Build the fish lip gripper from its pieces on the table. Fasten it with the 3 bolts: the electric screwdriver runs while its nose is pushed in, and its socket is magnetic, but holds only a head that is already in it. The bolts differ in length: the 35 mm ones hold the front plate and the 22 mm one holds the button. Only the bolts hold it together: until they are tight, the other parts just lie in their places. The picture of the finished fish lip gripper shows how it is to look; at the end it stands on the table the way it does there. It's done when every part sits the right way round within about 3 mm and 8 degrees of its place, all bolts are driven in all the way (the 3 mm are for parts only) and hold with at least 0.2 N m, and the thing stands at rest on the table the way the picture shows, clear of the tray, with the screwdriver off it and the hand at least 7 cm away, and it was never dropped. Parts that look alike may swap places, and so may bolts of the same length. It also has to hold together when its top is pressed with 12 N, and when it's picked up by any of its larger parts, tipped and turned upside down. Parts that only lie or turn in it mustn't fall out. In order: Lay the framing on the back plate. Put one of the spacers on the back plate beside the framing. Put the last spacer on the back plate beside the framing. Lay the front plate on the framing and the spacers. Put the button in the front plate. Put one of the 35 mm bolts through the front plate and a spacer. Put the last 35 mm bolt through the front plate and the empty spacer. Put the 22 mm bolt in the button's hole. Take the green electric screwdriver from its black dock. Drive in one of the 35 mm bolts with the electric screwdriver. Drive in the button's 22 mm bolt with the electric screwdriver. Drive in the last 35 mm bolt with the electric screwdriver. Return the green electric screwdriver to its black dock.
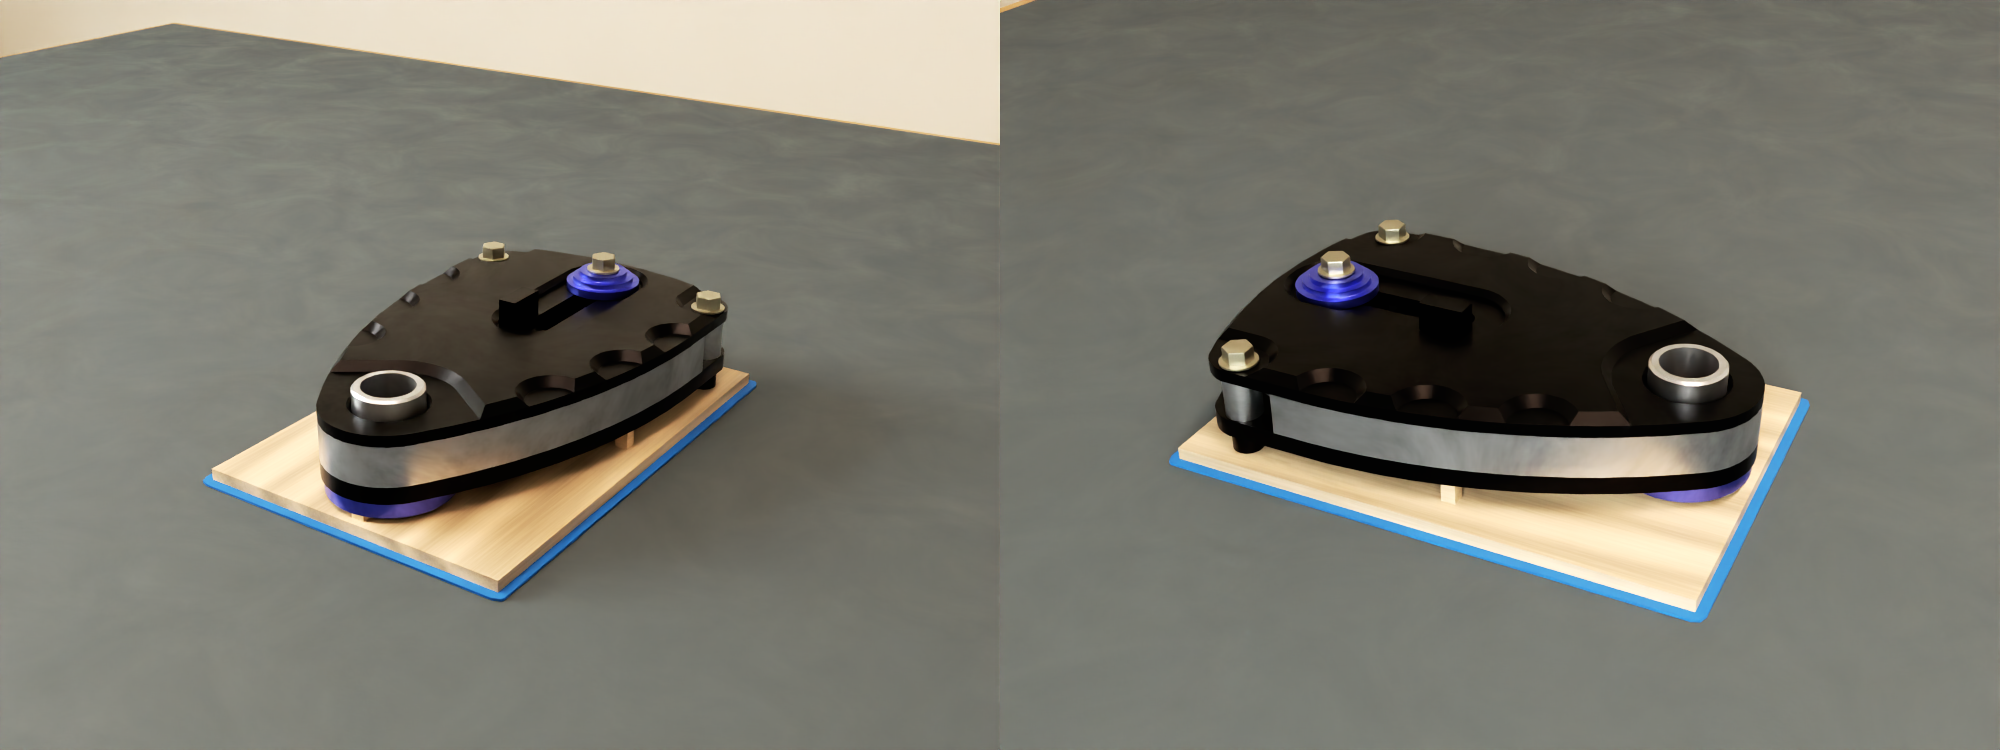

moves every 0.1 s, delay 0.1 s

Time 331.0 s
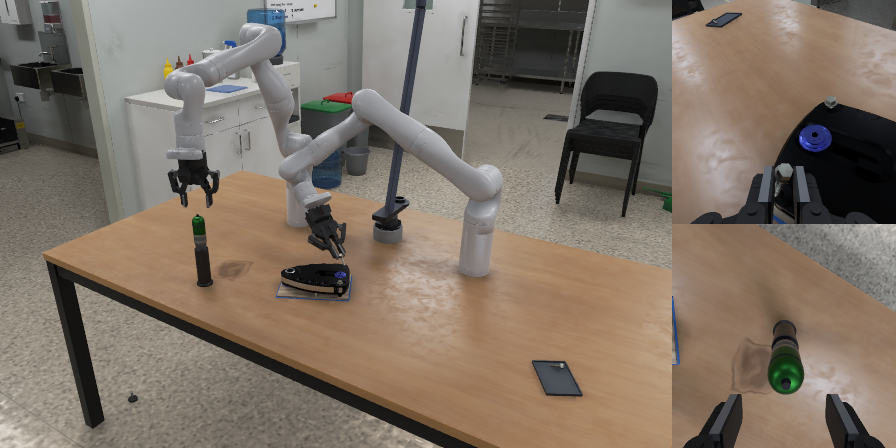C525 R405645605497600502400497509058e445546671 L501691616547555431412520456013e526595679

L505504503495500510500
L504505502497499506500
hold
hold
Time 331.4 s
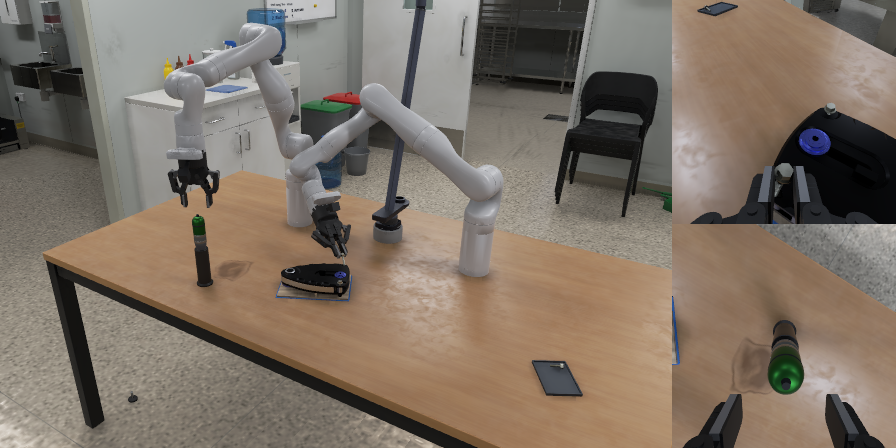C525 R405645605497600502400497509058e445546671 L502691617539556426410503456013e532593685

hold
L502505501501500500500
hold
hold
L502504501
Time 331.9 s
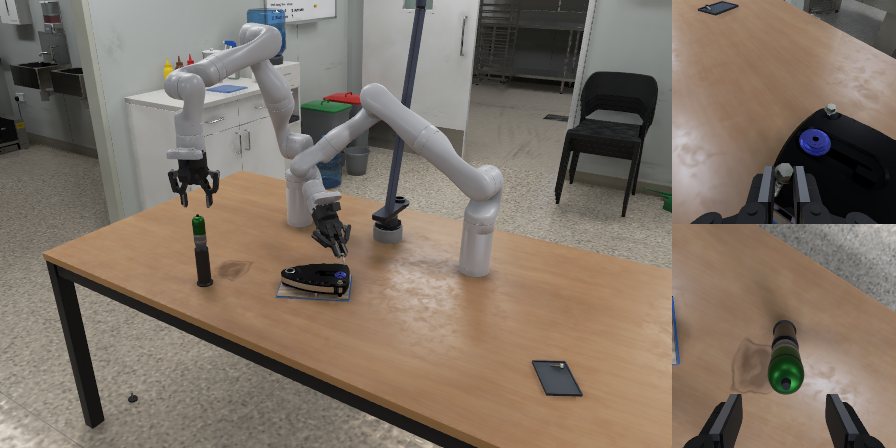C525 R405645605497600502400497509058e445546671 L502691617538556426411503455013e532593686

L502501500
L501499500502500498500
L500498499504500494500
L497498498507500489500
L496499497510499483500
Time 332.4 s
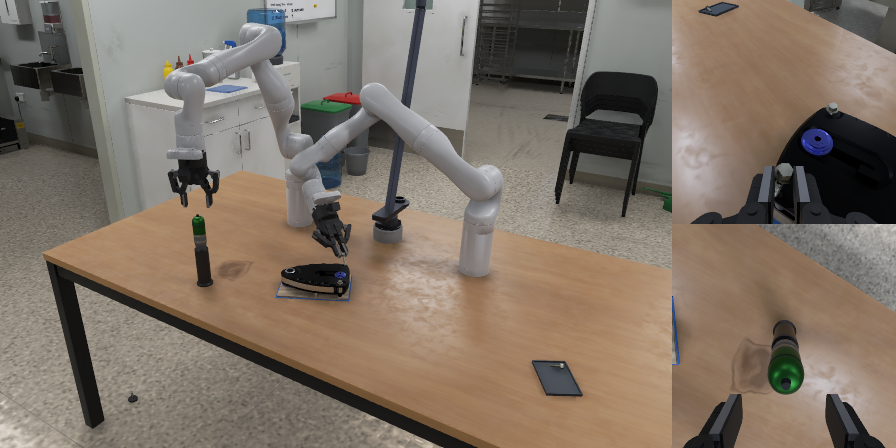C525 R405645605497600502400497509058e445546671 L503690617540556428411507456013e531592684

L496501497510499481500
L497501497508500482500
L498501498505500487500
L498501499502500493500
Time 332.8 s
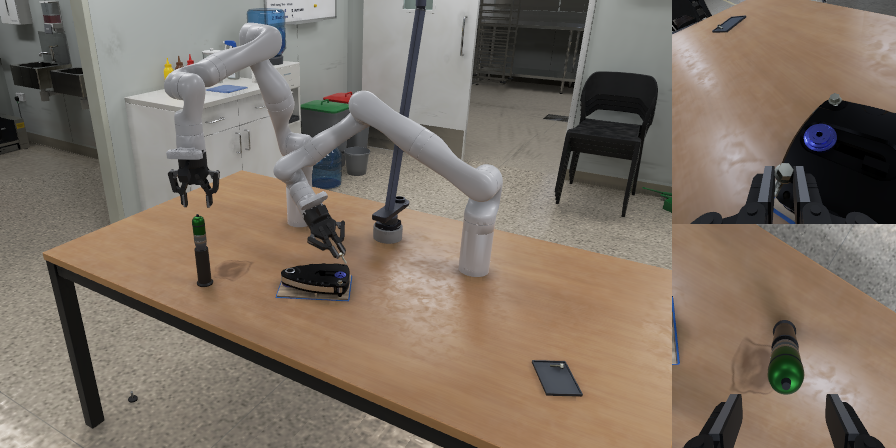C525 R405645605497600502400497509058e445546672 L501690616554554435416535459013e522597674

L499501499
L500500500
hold
hold
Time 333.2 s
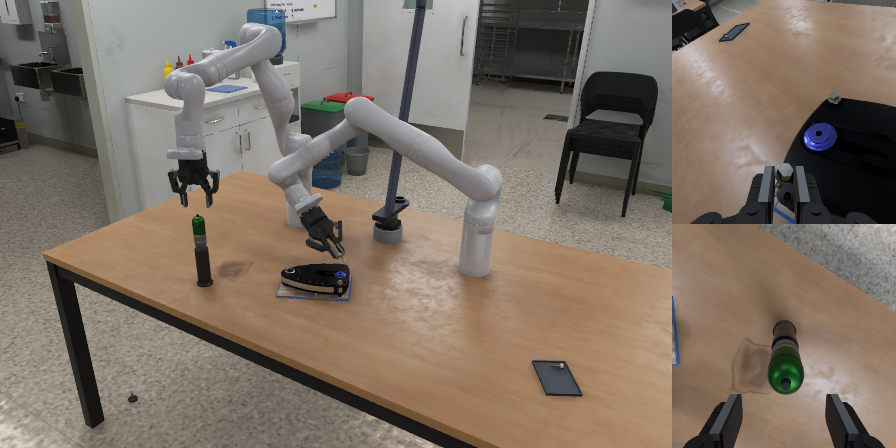C525 R405645605497600502400497509058e445546671 L501690616558551436418541459013e520599672

hold
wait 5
L500500500499500502500
L500500500497500505500
L500500501495501507500
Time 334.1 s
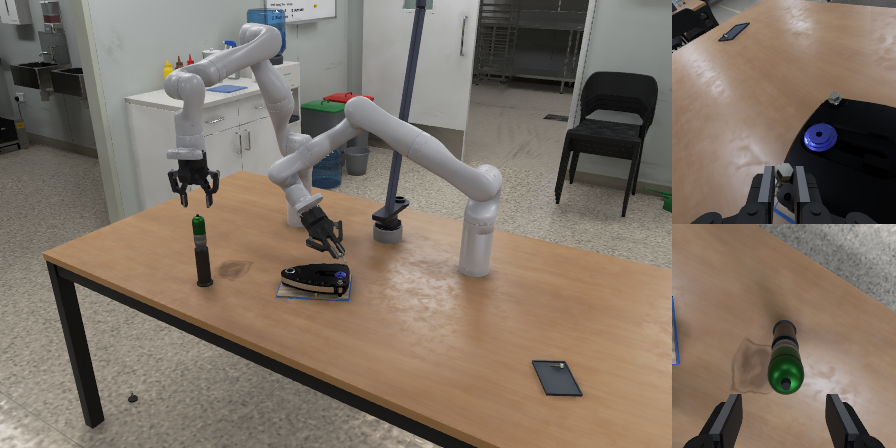C525 R405645605497600502400497509058e445546671 L501690616557551436418540459013e520599672

L500500502494501507500
L499500501496501506500
L499500500498500503500
hold
